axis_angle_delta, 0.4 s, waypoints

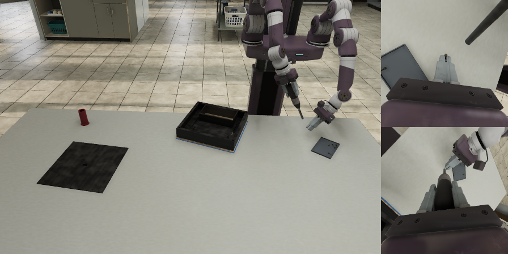R 438 -17 244, 9 48 -87, 51 73 46, 35. L 468 102 65, 8 -56 -83, -97 -22 6, 2. Base. Camera 1685 -453 877, -82 -5 -56, -6 100 0

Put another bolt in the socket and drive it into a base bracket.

right position: 0.0 0.0 0.2; rotation: -0.48 -0.66 0.57 0.3; gripper: 2.5
left position: -1.2 -0.5 0.6; rotation: -0.49 -0.74 -0.47 17.4; gripper: 0.0
base: 0.0 0.1 0.0
